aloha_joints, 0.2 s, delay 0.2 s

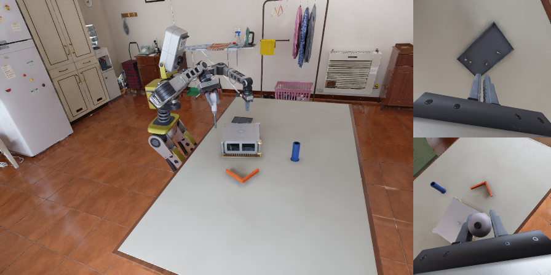R joints 128 47 -97 120 -90 109 -71, 408 -238 352, 42 -39 -82, -68 -73 0, 35. L joints 91 42 -101 82 -88 80 -111, 513 245 94, -1 0 -100, -50 87 1, 7. Torso joints 359. Base. Camera 768 -1410 873, -29 80 -52, 95 29 -9
[1.590, 0.738, -1.765, 1.426, -1.528, 1.398, -1.941, 0.07, 2.239, 0.817, -1.691, 2.099, -1.568, 1.907, -1.241, 0.31, 0.359, 0.000, 0.000, 0.000]

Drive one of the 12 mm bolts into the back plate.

[1.586, 0.735, -1.779, 1.425, -1.529, 1.380, -1.878, 0.08, 2.230, 0.820, -1.697, 2.111, -1.576, 1.900, -1.230, 0.13, 0.365, 0.000, 0.000, 0.000]
